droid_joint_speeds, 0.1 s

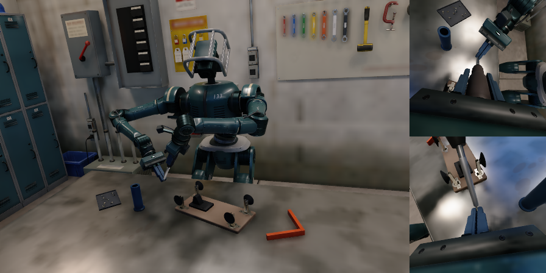R joints 73 63 -93 120 -104 34 -2, 441 -125 80, 35 62 -71, 87 -49 0, 2. L joints 85 16 -74 68 -66 87 -43, 494 -32 208, -29 -53 -80, -96 18 23, 36. Torso joints 323. Base. Camera 1493 541 677, -87 -36 -32, -35 93 -10

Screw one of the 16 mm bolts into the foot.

[0.00, 0.00, 0.00, 0.00, 0.00, 0.00, 0.00, 1.00, 0.12, 0.03, -0.16, 0.05, 0.10, -0.09, 1.53, 1.00, 0.000, 0.000, 0.000, 0.00]
